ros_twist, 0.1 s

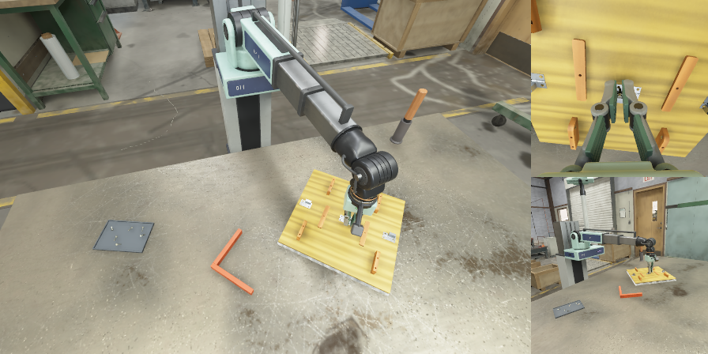R 760 123 48, 0 5 -100, -53 -85 -4, 6. Base. Camera 1029 -201 670, -61 16 -77, 26 96 -1

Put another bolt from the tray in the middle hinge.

twist: {linear: {x: 0.004, y: 0.003, z: -0.010}, angular: {x: 0.00, y: 0.06, z: 0.00}}
gripper: {position: 0.003}
cmd_vel: {linear: {x: 0.000, y: 0.000}, angular: {z: 0.00}}
